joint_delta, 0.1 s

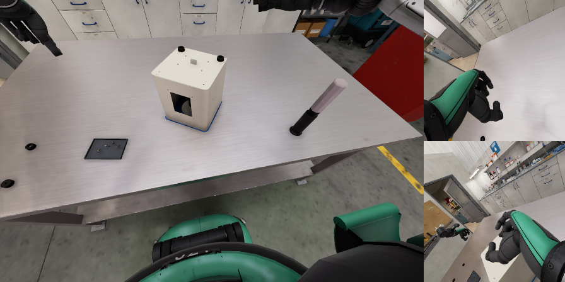R joints 99 78 -75 105 145 -32 25, 563 -181 361, 0 97 -26, 100 2 8, 20, tips 17 22 107, 17 71 108, 7 44 74, -10 40 66, -21 39 59. L joints 103 45 -77 74 55 -83 57, 692 319 207, 0 -1 -100, -86 -50 0, 20, tips 16 -22 107, 17 -71 108, 6 -44 74, -10 -40 66, -21 -39 59. Torso joints 172. Base. Camera 169 -14 440, 51 -16 -85, -22 -98 5

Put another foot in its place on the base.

R496503502497508497491500t500500500i500500500m500500500r500500500l501500500 L502497499501498497503500t500500500i500499501m500500500r500500500l499500500 B500514500
